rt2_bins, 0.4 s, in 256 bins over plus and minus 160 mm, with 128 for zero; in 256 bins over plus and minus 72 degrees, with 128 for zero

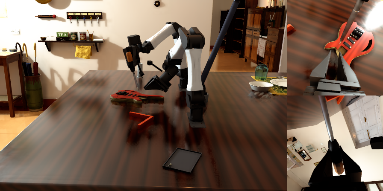R 388 38 966, 10 99 -11, -96 13 25, 27. L 308 37 846, 68 14 -72, 16 -99 -3, 24. Camera 263 1599 1262, 4 -96 -28, -100 -4 1

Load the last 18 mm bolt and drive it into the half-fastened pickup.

0 118 121 130 127 106 114 197 128 128 128 128 128 128 173
